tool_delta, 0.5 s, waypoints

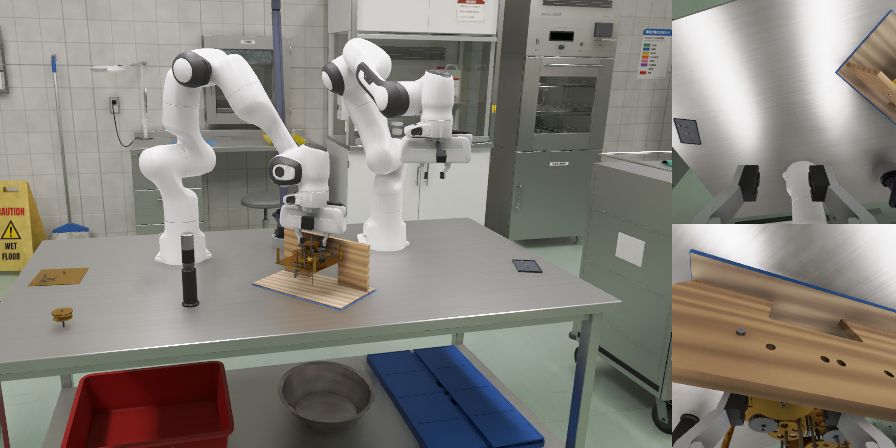R -63 527 1742, -3 100 -3, 94 1 -34, 55. L 283 314 1706, 1 100 0, -100 1 -2, 38. Camera 663, 0 26 96, 100 -2 0

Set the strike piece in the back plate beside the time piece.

R499499464501500500500 L500500500
